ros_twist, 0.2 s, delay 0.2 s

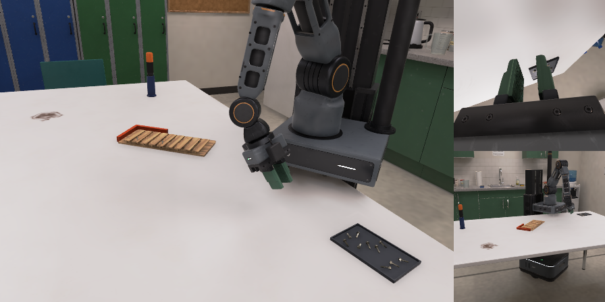R 324 -5 69, -2 55 -84, -88 38 27, 21. Base. Camera 1028 218 469, -81 -43 -41, -48 88 3

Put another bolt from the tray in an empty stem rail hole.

twist: {linear: {x: 0.046, y: 0.208, z: 0.001}, angular: {x: 0.36, y: -0.25, z: 0.39}}
gripper: {position: 0.021}
cmd_vel: {linear: {x: 0.000, y: 0.000}, angular: {z: 0.00}}
